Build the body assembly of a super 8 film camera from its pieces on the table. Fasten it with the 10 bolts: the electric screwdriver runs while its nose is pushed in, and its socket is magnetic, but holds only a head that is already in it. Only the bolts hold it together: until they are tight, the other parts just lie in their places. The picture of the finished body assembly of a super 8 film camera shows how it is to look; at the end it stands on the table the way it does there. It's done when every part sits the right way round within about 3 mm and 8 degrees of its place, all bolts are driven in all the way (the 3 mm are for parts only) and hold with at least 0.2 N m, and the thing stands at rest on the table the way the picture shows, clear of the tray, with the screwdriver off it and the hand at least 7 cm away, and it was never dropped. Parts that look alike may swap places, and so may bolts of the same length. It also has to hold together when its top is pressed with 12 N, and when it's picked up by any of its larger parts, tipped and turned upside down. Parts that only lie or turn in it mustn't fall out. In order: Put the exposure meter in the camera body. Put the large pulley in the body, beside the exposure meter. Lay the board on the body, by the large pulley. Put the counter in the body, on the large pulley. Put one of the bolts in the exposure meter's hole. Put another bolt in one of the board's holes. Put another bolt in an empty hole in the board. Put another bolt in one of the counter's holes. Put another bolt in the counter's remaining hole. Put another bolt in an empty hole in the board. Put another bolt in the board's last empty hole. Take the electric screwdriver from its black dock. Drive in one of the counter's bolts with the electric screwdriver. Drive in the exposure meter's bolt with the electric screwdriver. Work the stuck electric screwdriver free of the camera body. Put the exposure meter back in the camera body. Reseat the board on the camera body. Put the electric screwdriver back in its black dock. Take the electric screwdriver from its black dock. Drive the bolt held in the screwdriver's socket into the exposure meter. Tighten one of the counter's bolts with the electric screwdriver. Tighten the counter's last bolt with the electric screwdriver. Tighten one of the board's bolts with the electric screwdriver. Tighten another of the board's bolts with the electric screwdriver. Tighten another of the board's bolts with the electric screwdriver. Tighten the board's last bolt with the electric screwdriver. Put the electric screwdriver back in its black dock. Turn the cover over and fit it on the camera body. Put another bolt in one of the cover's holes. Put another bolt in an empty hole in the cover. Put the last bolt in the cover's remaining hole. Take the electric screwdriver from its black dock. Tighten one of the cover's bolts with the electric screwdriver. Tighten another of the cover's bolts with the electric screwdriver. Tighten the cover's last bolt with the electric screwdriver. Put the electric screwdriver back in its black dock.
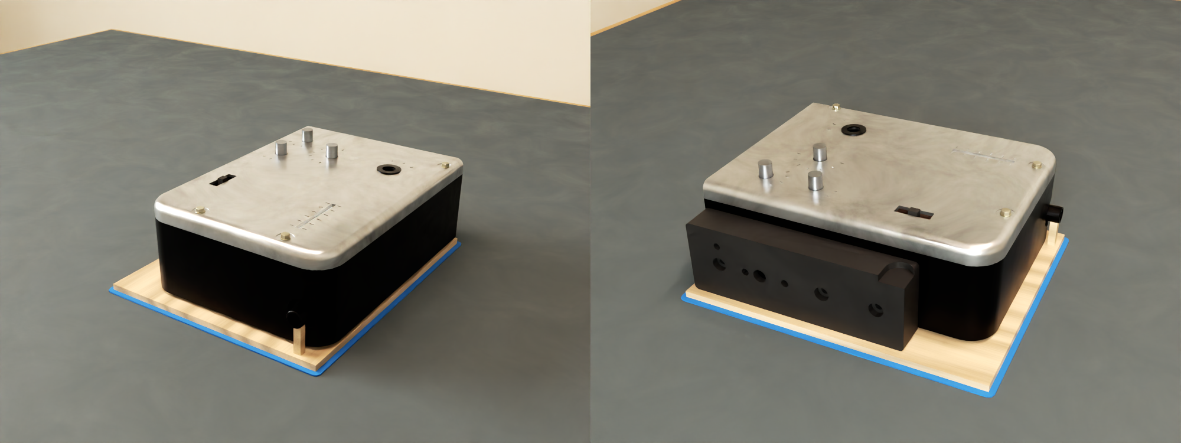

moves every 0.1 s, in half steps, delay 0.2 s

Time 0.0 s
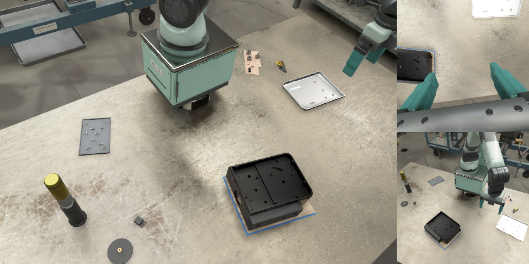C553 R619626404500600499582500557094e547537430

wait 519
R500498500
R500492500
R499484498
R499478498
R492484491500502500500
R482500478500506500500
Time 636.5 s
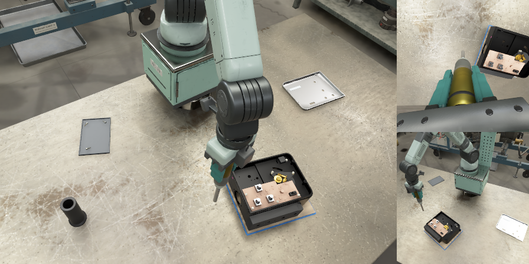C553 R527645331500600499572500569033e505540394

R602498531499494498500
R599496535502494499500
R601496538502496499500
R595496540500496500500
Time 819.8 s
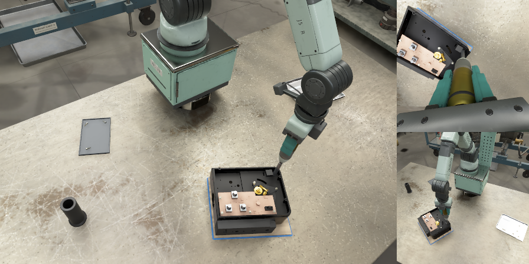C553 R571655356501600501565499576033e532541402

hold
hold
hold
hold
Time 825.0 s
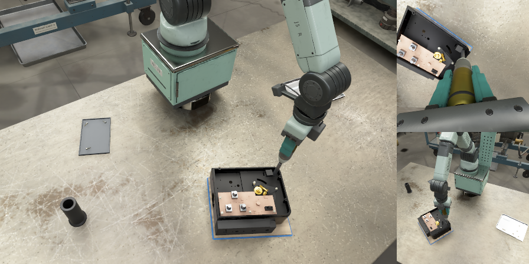C553 R570655356503600502565496576033e531542401

hold
hold
hold
hold
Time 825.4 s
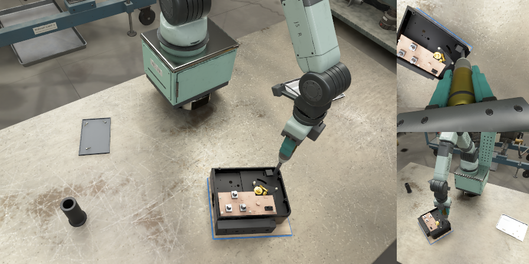C553 R570655356503600502565496576033e531542401

R500500500
hold
hold
hold
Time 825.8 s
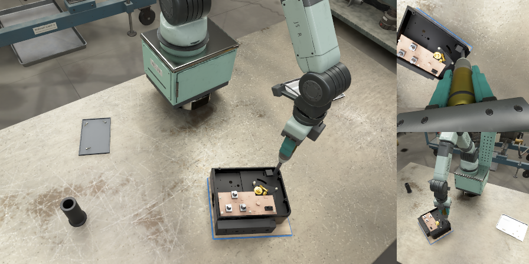C553 R570655356503600502565496576033e531542401

hold
hold
hold
hold
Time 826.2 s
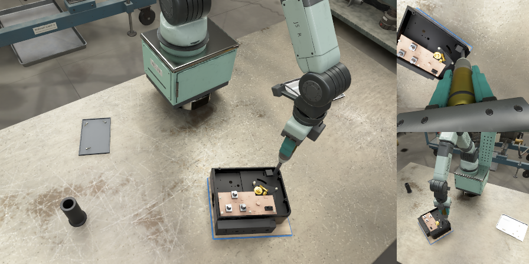C553 R570655356503600502565496576033e531542401

hold
hold
hold
hold
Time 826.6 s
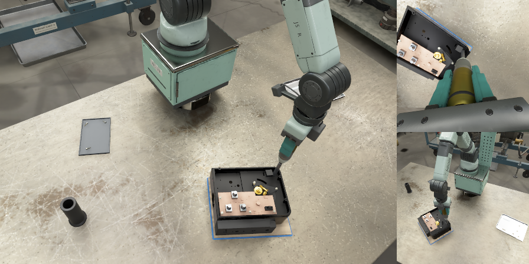C553 R570655356503600502565496576033e531542401

hold
hold
hold
hold
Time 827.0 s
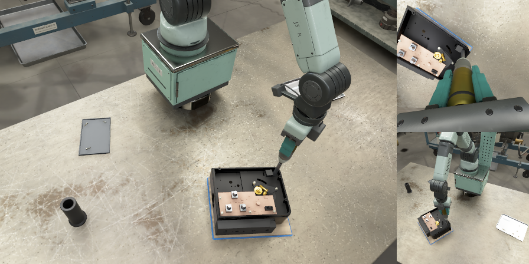C553 R570655356503600502565496576033e531542401

hold
hold
hold
hold
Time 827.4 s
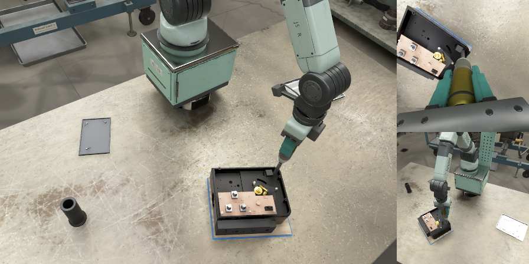C553 R570655356503600502565496576033e531542401

hold
hold
hold
R500498500
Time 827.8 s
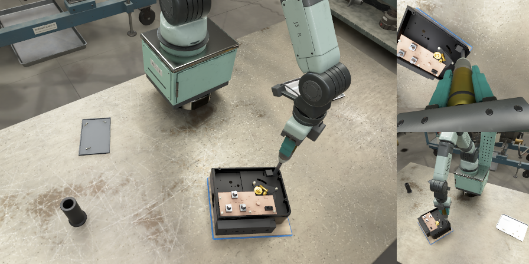C553 R570655356503600502565496576033e531542401

R500498500501500502500
hold
hold
hold
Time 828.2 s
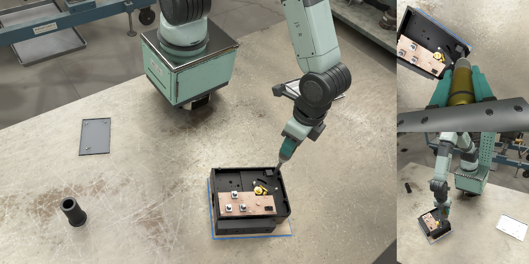C553 R571655356503600502565496576033e531542401

hold
hold
R500498500499500503500
hold
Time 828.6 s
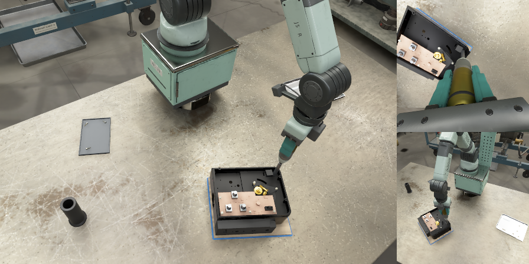C553 R570655356503600503565496576033e531542401

hold
hold
hold
hold
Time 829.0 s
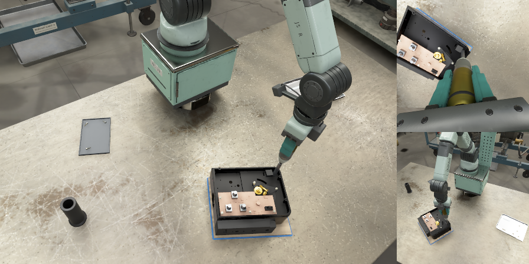C553 R571655356503600502565496576033e531542401

hold
hold
hold
hold
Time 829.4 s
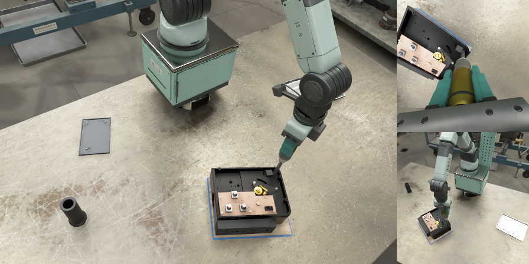C553 R571655356503600502565496576033e531542401

hold
hold
hold
hold
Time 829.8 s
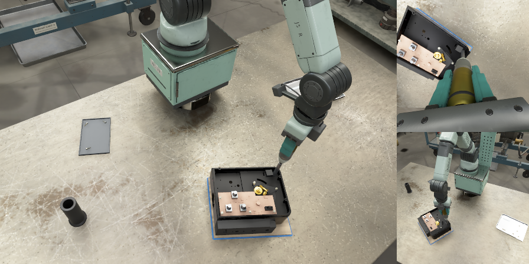C553 R571655356503600502565496576033e531542401

R498498501499500503500
hold
hold
hold
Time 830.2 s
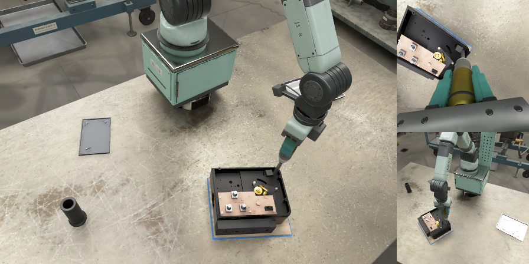C553 R571655356503600502565497576033e531542401

R497496499
hold
R497496499501500502500
hold
